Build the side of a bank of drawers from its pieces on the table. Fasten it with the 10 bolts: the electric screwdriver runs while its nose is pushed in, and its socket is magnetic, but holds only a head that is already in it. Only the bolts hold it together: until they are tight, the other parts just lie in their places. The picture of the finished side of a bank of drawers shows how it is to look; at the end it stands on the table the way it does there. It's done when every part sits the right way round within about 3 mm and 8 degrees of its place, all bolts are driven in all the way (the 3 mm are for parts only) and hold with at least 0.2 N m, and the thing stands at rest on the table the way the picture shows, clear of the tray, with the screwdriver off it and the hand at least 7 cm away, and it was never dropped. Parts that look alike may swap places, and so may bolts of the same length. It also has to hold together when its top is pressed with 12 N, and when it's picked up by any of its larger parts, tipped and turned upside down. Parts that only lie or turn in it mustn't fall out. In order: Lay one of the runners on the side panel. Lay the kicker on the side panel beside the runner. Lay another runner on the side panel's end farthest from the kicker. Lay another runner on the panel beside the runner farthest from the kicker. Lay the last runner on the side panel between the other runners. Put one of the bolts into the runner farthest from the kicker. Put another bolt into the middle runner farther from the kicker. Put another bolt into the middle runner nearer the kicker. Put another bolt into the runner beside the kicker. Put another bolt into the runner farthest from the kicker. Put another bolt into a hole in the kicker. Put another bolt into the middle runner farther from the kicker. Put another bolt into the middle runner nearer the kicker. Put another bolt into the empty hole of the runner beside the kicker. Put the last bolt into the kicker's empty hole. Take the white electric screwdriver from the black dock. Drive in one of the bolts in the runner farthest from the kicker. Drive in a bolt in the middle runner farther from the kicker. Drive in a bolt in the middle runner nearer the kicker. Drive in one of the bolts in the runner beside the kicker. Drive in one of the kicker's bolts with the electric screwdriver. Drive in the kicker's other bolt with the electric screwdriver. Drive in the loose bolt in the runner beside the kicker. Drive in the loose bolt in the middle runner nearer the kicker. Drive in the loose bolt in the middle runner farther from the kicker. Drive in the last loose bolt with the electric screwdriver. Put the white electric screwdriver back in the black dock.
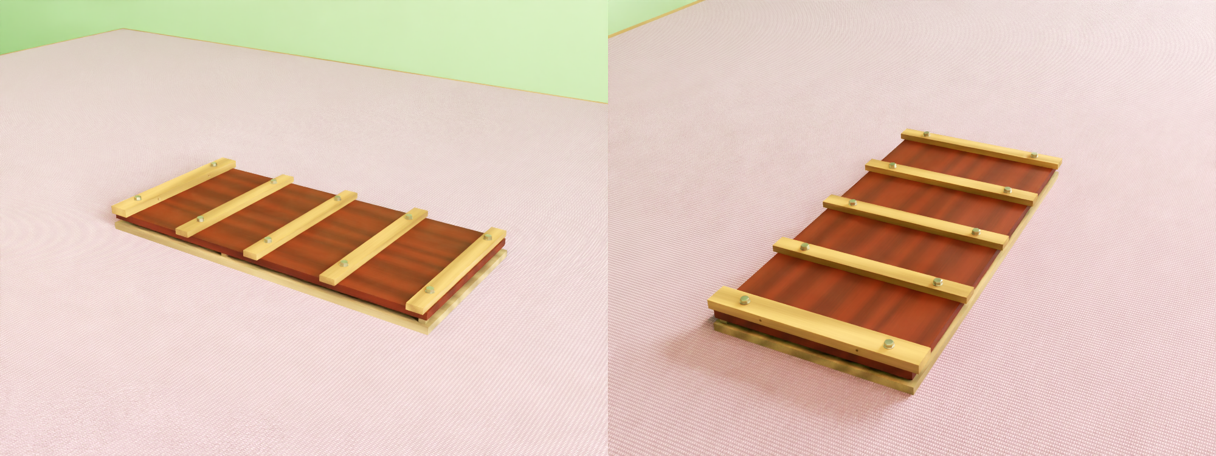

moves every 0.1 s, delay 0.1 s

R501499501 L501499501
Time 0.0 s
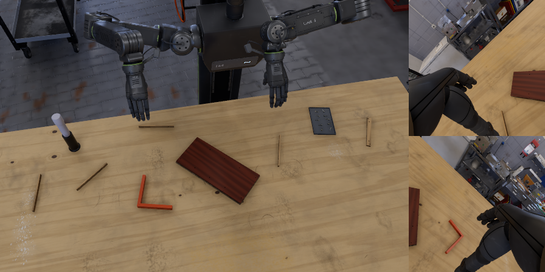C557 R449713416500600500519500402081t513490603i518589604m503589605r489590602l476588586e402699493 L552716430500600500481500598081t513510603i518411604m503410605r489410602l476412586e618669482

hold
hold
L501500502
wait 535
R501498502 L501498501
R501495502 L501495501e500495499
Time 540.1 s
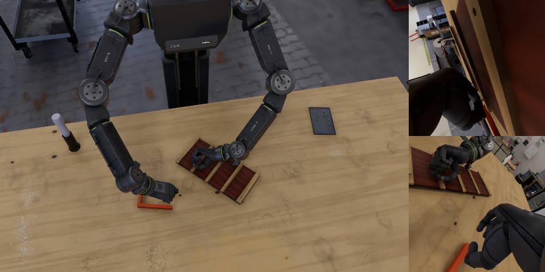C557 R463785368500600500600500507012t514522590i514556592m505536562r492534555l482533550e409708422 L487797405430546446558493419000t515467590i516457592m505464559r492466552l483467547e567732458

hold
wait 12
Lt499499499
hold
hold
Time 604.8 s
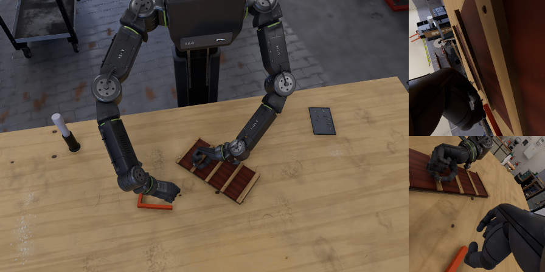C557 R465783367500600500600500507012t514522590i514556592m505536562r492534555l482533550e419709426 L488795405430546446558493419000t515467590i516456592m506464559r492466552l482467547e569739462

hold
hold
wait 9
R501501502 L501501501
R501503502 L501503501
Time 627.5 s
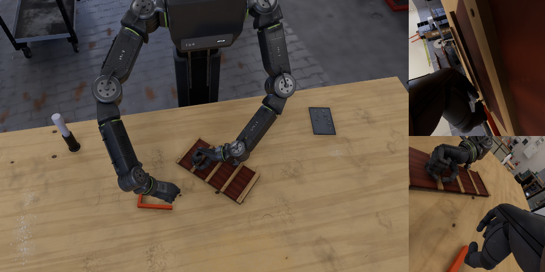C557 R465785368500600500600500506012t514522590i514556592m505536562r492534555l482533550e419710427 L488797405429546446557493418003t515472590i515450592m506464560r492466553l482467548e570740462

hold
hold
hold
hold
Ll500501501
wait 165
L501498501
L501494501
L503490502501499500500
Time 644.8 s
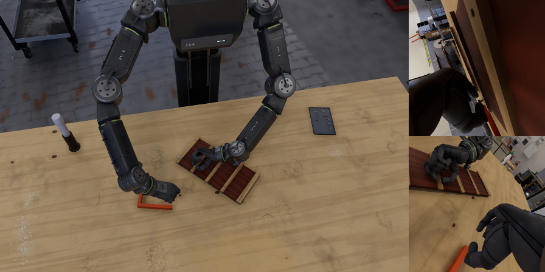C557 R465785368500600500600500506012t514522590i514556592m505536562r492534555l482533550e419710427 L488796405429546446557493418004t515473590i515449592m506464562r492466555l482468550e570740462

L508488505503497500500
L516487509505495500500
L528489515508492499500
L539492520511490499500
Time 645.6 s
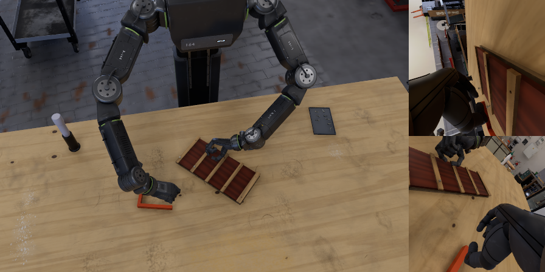C557 R465785368500600500600500506012t514522590i514556592m505536562r492534555l482533550e419710427 L506791413441558444572506430004t515473590i515449592m506464562r492466555l482468550e592735470

L553500527517485499500
L553502525517485499500
L552502524517485499500
L552501525517485499500
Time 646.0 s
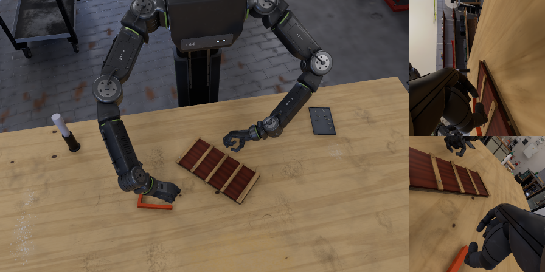C557 R465785368500600500600500506012t514522590i514556592m505536562r492534555l482533550e419710427 L525792423452570447584518448004t515473590i515449592m506464562r492466555l482468550e606729482

L552500525517485498500
L552499525517485498500
L552499524516486498500
L552499524516485499500
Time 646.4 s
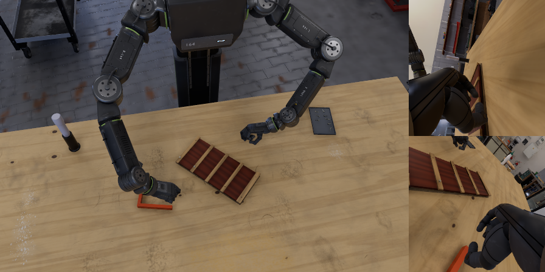C557 R465785368500600500600500506012t514522590i514556592m505536562r492534555l482533550e419710427 L545792431463582455592525470004t515473590i515449592m506464562r492466555l482468550e616721493

L552499524517485499500
L552500524517485499500
L553500523517485498500
L553501523517485498500
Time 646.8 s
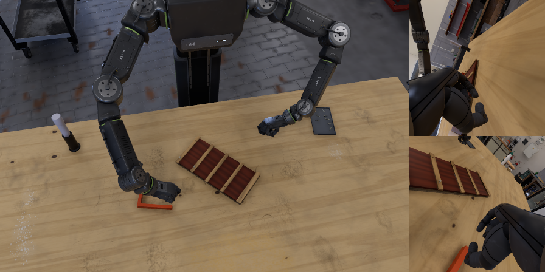C557 R465785368500600500600500506012t514522590i514556592m505536562r492534555l482533550e419710427 L564792440472590467596527493004t515473590i515449592m506464562r492466555l482468550e621713503

L553501525517485498500
L553501526517485498500
L553501526517485498500
L553501526517485498500
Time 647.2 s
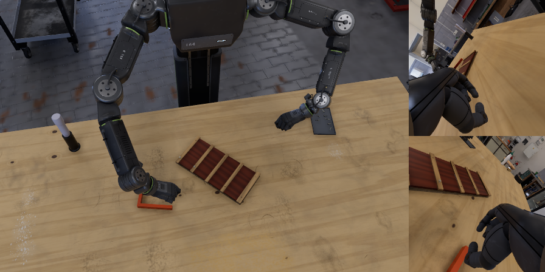C557 R465785368500600500600500506012t514522590i514556592m505536562r492534555l482533550e419710427 L583793449479596482596524517004t515473590i515449592m506464562r492466555l482468550e624706511

L554501524517485498500
L554500523517485498500
L554501523517485498500
L553502523517485498500
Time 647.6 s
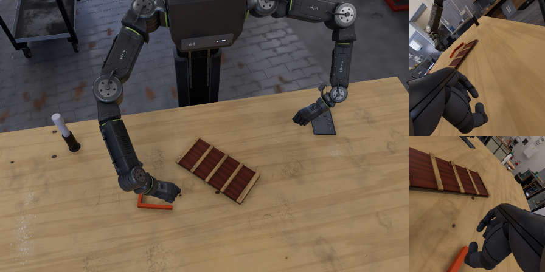C557 R465785368500600500600500506012t514522590i514556592m505536562r492534555l482533550e420710427 L603794458482598499591517539004t515473590i515449592m506464562r492466555l482468550e625702515

L550502522516485498500
L545502521514487498500
L536501517512490498500
L526501513509493498500
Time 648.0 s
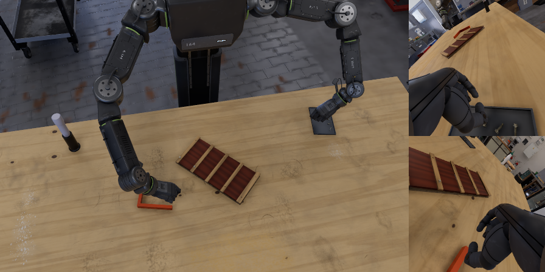C557 R465785368500600500600500506012t514522590i514556592m505536562r492534555l482533550e420710427 L622795466482597516582506557004t515473590i515449592m506464562r492466555l482468550e625701516

L514500507505496499500
L505500503502498499500
hold
hold
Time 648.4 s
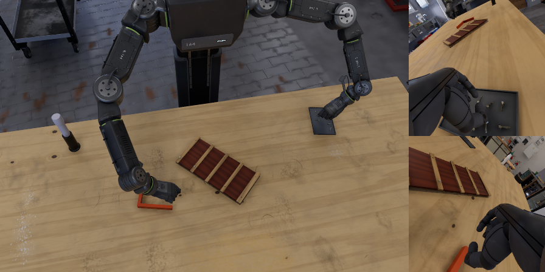C557 R465785368500600500600500506012t514522590i514556592m505536562r492534555l482533550e420710427 L629795470482596522578500563004t515473590i515449592m506464562r492466555l482468550e625702515

hold
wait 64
L499500501
L497504503
L495509505
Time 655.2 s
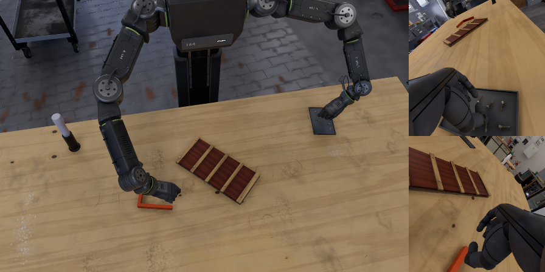C557 R465785368500600500600500506012t514522590i514556592m505536562r492534555l482533550e420710427 L629795470483596522578499563004t515473590i515449592m506464562r492466555l482468550e625702515

L494514506
L494516506
L495516505
L495514504
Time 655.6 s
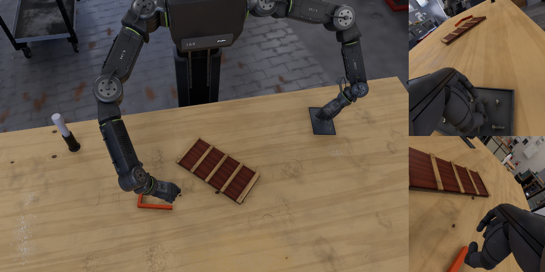C557 R465785368500600500600500506012t514522590i514556592m505536562r492534555l482533550e420710427 L627800471483596522578500563004t515473590i515449592m506464562r492466555l482468550e625704514

L497510503
L498506502
L499503501
hold
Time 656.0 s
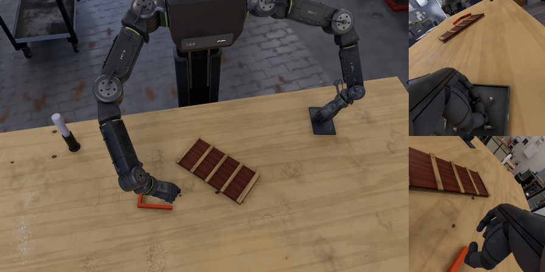C557 R465785368500600500600500506012t514522590i514556592m505536562r492534555l482533550e420710427 L626804472482596522578500563004t515473590i515449591m506464562r492466555l482468550e624707513

hold
L499501501t499497501i500503501
Lt499496501i500504501
Li501504501
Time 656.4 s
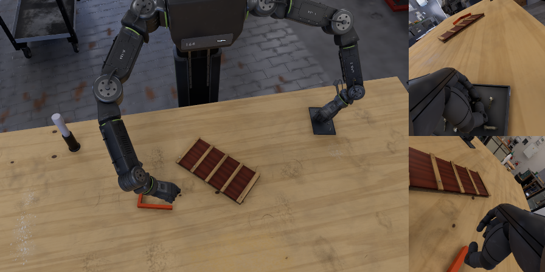C557 R465785368500600500600500506012t514522590i514556592m505536562r492534555l482533550e420710427 L626804472483596522578500563002t515471590i515450591m506464562r492466555l482468550e624707513

Lt500497500i501505500
Li500505500
Lt500497501i500504500
Lt500500501i500500501
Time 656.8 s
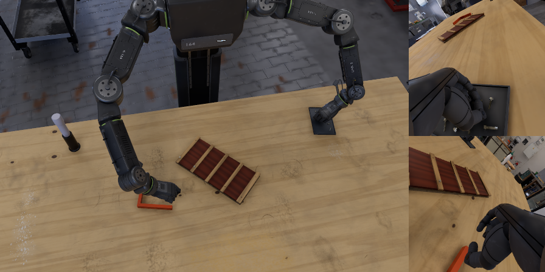C557 R465785368500600500600500506012t514522590i514556592m505536562r492534555l482533550e420710427 L626804472483596522578500563000t515468590i516456591m506464562r492466555l482468550e624707513

Lt500500499i500501499l500499499
Lt500499499i500502499m500500498r500500498l500500498
Lt500498499i500503499m500500497
Lr500500497l500500498
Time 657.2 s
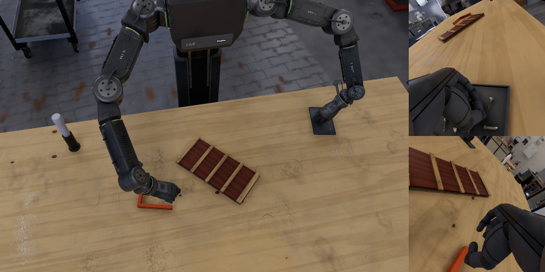C557 R465785368500600500600500506012t514522590i514556592m505536562r492534555l482533550e420710427 L626804472483596522578500563000t515468589i516457591m506464561r492466554l482467549e624707513

Lm500500497l501500498
Lr500500498
Lm500500498l500499498
Lr499499498
hold
Lm500499499
hold
L500499501
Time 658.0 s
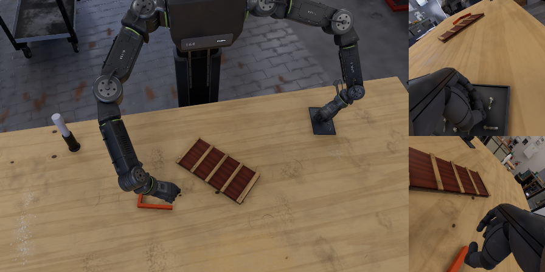C557 R465785368500600500600500506012t514522590i514556592m505536562r492534555l482533550e420710427 L626804472483596522578500563000t515468590i516457591m506463556r491465550l482466546e624707513

L500497501
L500493501499500500500
L499489501t500497499
L499485501
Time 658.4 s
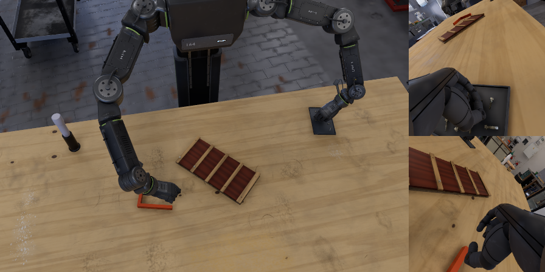C557 R465785368500600500600500506012t514522590i514556592m505536562r492534555l482533550e420710427 L626803472483596522578500563000t515468590i516457592m506463556r491465550l482466546e624706514

L499483501
L499485501
L500487501
Li501503498
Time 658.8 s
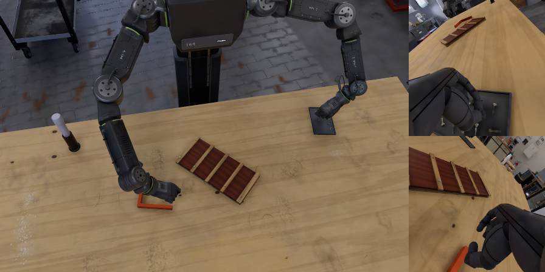C557 R465785368500600500600500506012t514522590i514556592m505536562r492534555l482533550e420710427 L626798472483596521578500563000t514468590i516457592m506463556r491465550l482466546e625702516

hold
hold
hold
hold
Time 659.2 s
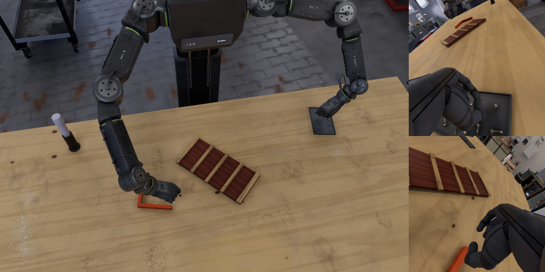C557 R465785368500600500600500506012t514522590i514556592m505536562r492534555l482533550e420710427 L626796472483596521578500563000t514468590i516457592m506463556r491465550l482466546e625701517

hold
hold
Lt501497499
hold
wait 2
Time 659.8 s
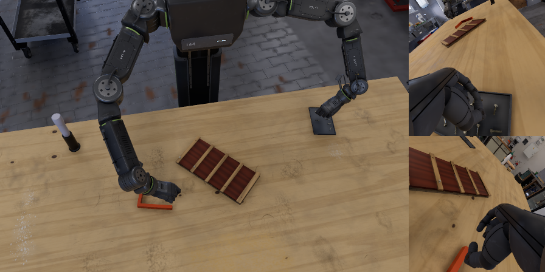C557 R465785368500600500600500506012t514522590i514556592m505536562r492534555l482533550e420710427 L626796472483596521578500563000t515467590i517457592m506463556r491465550l482466546e625701517

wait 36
R500499501 L499498500
R504498503500498500500 L497495499500501500500t501498499i500502499
R511497506500496500500 L494492497499502500500m500500501r500500501
R517496509500494500500 L488490493496504500500l500500501
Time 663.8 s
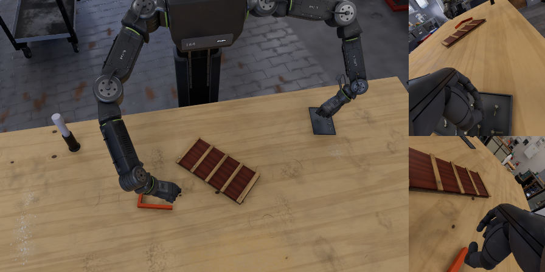C557 R466784368500600500600500508012t514522590i514556592m505536562r492534555l482533550e420710426 L626796472483596522578500562000t515467590i516457592m506463556r491465550l482466546e625701517

R521496511500493500500 L481489489493505500500t500499499m500501502
R520496511500493499500 L473491485491508501500r500500501
R518497509500494499500 L467493482489510501500i500501499
R511498506500496500500 L464495480487512502500
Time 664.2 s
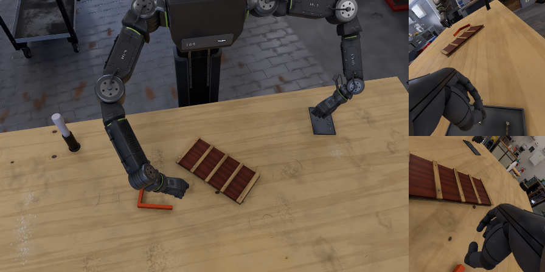C557 R474783371500600500599500516012t514522590i514556592m505536562r492534555l482533550e421709426 L619792468484598515583505556000t515468590i516457592m506464558r491466551l482466546e626699519

R505499503500498500500 L463496478486512502500r500500501l501500501
L462498478486512502500
L462499478487512501500
L461499479487512501500m499500501e499507488
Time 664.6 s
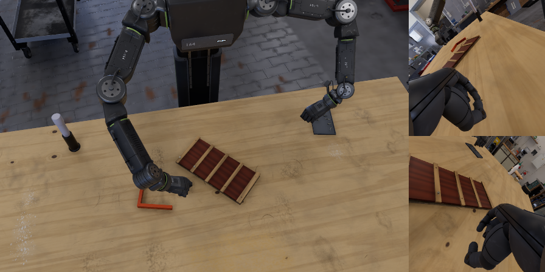C557 R476783372500600500598500518012t514522590i514556592m505536562r492534555l482533550e423709425 L606792459483599501590515541000t515468590i516457592m506464558r491466552l482466547e625700517

L461498479486512502500
L461498479486512502500
L461499479486512502500
L462498479487512501500
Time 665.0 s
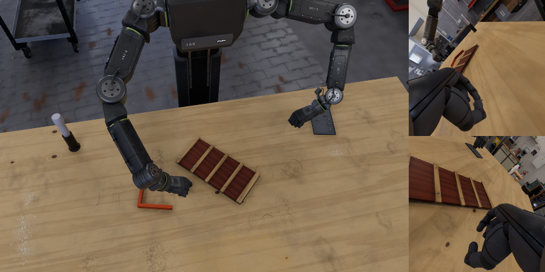C557 R476783372500600500598500518012t514522590i514556592m505536562r492534555l482533550e423710425 L592791451481597487595522524000t515468590i516457591m505464559r491466552l482466547e625702513

L462498478487512501500t500499500
L462498477486512501500
L461498477486512502500
L462498478486512502500
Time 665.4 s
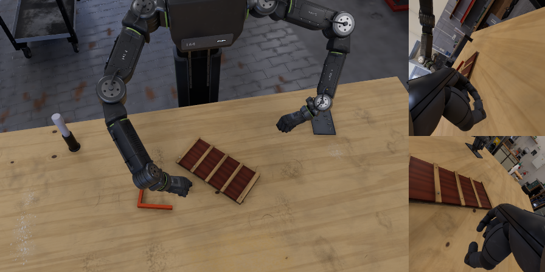C557 R476783372500600500598500518012t514522590i514556592m505536562r492534555l482533550e423710425 L579791442476594475596526505000t515468590i516457591m505464559r491466552l482466547e624707508

L463499477487512501500
L464498477486512501500
L464498478486512501500
L463497479486512501500
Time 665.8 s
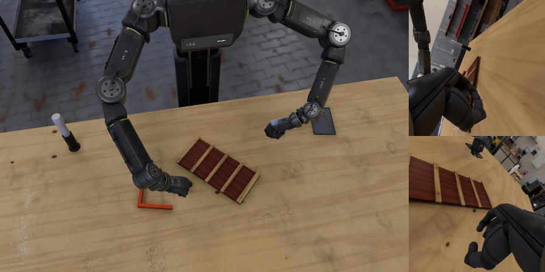C557 R476783372500600500598500518012t514522590i514556592m505536562r492534555l482533550e422709425 L565790433470588463595527486000t515468590i516457592m505464559r491466552l482466547e621713501

L463497478487512501500
L462498477487512501500
L462499477486512502500e483516472
L462500478486512502500
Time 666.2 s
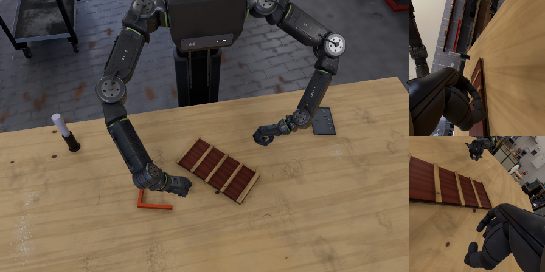C557 R476783372500600500598500518012t514522590i514556592m505536562r492534555l482533550e422709425 L552790425462581455591524468000t515468590i516457592m505464559r491466552l482466547e616719493

L462500478486512501500
L462500478487512501500
L462500478487512501500
L463499478486511501500
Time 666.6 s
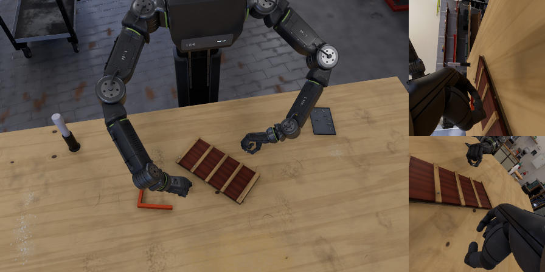C557 R476783372500600500598500518012t514522590i514556592m505536562r492534555l482533550e422710425 L538790416453572448585519450000t515468590i516457591m505464559r491466552l482466547e609725483

L463498478486511501500
L463498478486512501500
L462498478487512501500
L463498477486512501500
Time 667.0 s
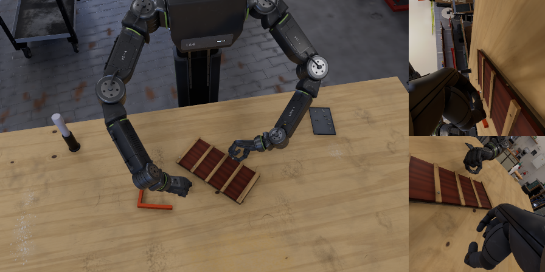C557 R476783372500600500598500518012t514522590i514556592m505536562r492534555l482533550e422710425 L524789408444562445576511435000t515468590i516457591m505464559r491466552l482466547e600730474

L463499477486512501500
L465499478487511501500
L467499478488510501500
L472502481490509501500
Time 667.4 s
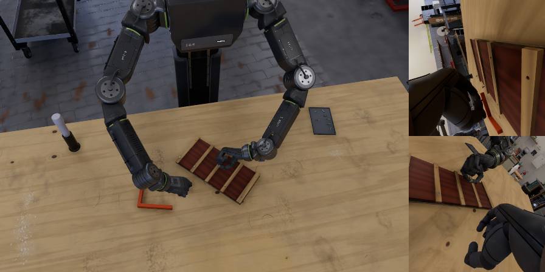C557 R476783372500600500598500518012t514522590i514556592m505536562r492534555l482533550e422709425 L511789399435552445565500424000t515468590i516457591m505464559r491466552l482466547e587734465

L478507485492507500500
L486512491494504500500
L493514496
L497513500
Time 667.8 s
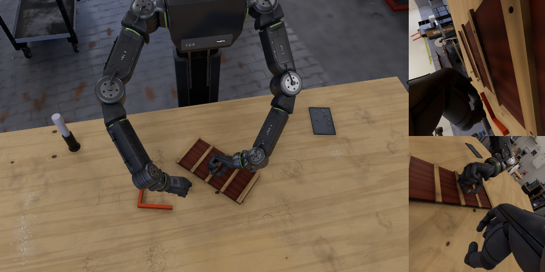C557 R475783372501600500598499518012t514522590i514556592m505536562r492534555l482533550e422709425 L503792394430546446558493419000t515468590i516457591m505464559r491466552l482466547e574735459

L499510501
L500506501
hold
hold
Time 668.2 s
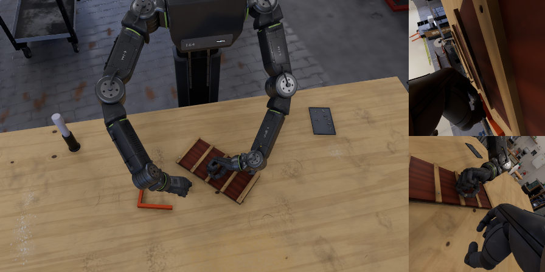C557 R475783372501600500598499518012t514522590i514556592m505536562r492534555l482533550e422709425 L503795393430546445558493419000t515468590i516457591m505464559r491466552l482466547e569737458

L501500502
hold
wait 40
Lt499499499
hold
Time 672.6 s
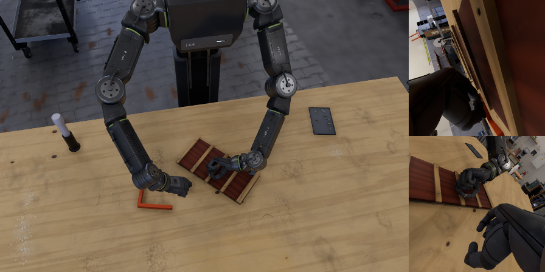C557 R475783372501600500598499518012t514522590i514556592m505536562r492534555l482533550e422710425 L503796394430546445559493419000t515468590i516457591m505464559r491466552l482466547e569737458

hold
Lt500499500
hold
hold
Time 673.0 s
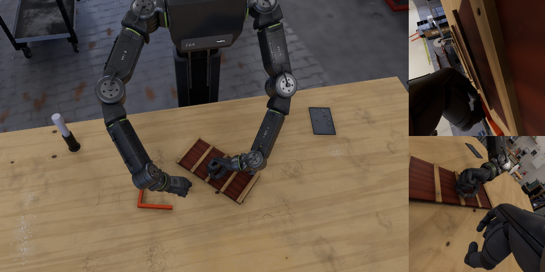C557 R475783372501600500598499518012t514522590i514556592m505536562r492534555l482533550e422710425 L503796394430546445559493419000t514468590i516457592m505464559r491466552l482466547e569737458

hold
hold
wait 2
B499499501
B498498501
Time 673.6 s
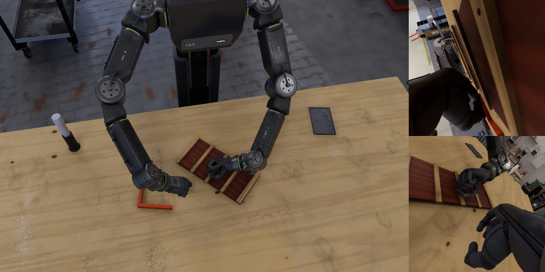C557 R475783372501600500598499518012t514522590i514556592m505536562r492534555l482533550e422710425 L503796394430546445559493419000t514467590i516457592m505464559r491466552l482466547e569737458

hold
hold
hold
hold
